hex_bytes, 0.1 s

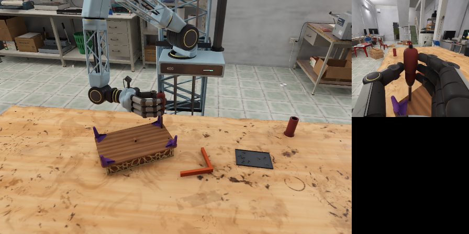R -62 509 863, 97 2 -25, -25 4 -97, 29, tips 0 -27 175, 30 25 177, 0 26 177, -30 24 178. Camera 702, 1 56 83, 100 -2 0

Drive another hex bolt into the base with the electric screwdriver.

800800800800800800E8B800800800800800800800800800800800800
